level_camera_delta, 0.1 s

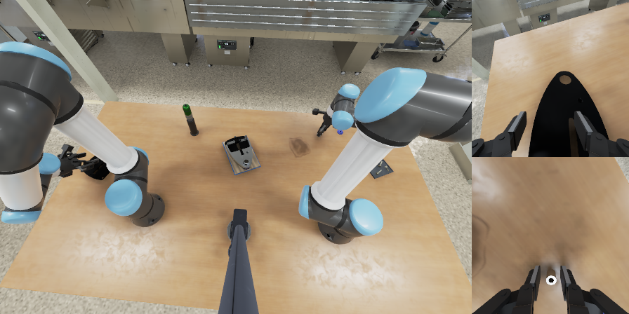R 476 817 610, -1 100 1, 67 0 74, 30. L -714 775 418, 21 70 69, 91 12 -40, 68. Camera 846, 0 88 48, 100 0 0

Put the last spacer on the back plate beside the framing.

R500500500500500500480
